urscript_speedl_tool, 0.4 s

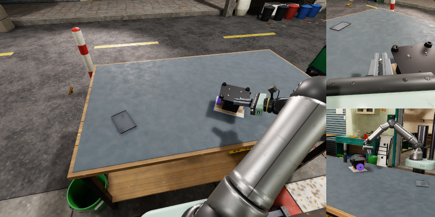R 375 537 575, -78 33 53, 53 -10 84, 6. Base. Camera 694, 0 71 70, 100 0 0

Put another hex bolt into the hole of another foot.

speedl(in_tool([-0.045, 0.093, -0.137, -0.19, 0.08, 0.30]), a=5)
rq_move(255)
set_base([0.000, 0.000, 0.000])
